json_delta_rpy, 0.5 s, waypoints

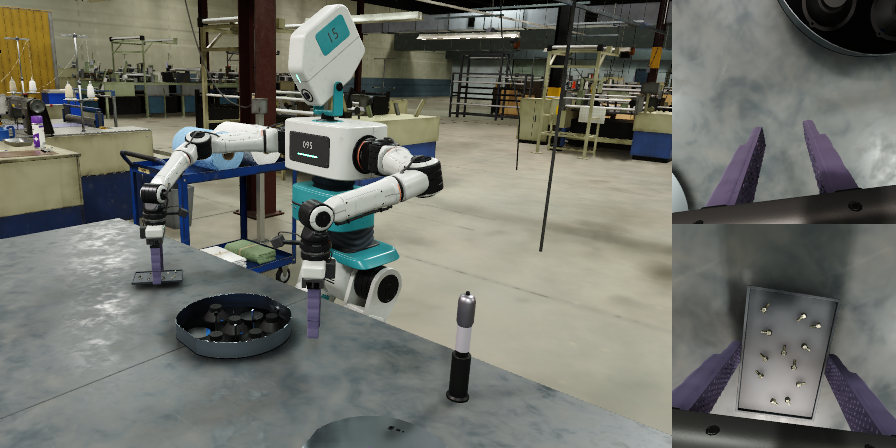R 560 -225 787, 0 0 -100, 45 89 0, 96. L 490 472 859, 1 1 -100, -67 -74 -1, 45. Base. Camera 1188 1342 1409, -63 -73 -27, -76 65 3

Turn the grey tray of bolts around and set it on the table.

{"right": {"position": {"x": -36.3, "y": 4.8, "z": 2.2}, "rotation": {"roll": -0.1, "pitch": 0.2, "yaw": 32.2}, "grip": 0.66}, "left": {"position": {"x": -0.6, "y": 0.2, "z": -0.8}}, "base": {"forward": 0.0, "left": 0.1, "turn_left": 0.0}}
